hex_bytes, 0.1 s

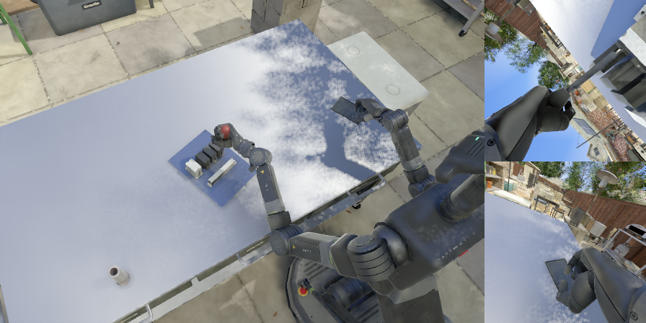R 547 1159 920, -27 93 24, -10 -28 96, 5, tips 18 32 106, 18 61 108, 7 43 74, -10 40 66, -21 39 60. L -82 1072 722, -100 3 0, 0 -8 -100, 0, tips 35 -63 103, 20 -36 70, 6 -35 70, -9 -31 65, -21 -29 63. Base. Camera 1244, 4 87 50, 100 -4 0

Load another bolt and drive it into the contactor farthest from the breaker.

76D85C87E8747DB922F11800800800800800800800800800800800800800800800800800800800800800FFF800800800800800800800800800800800800800800800800800800
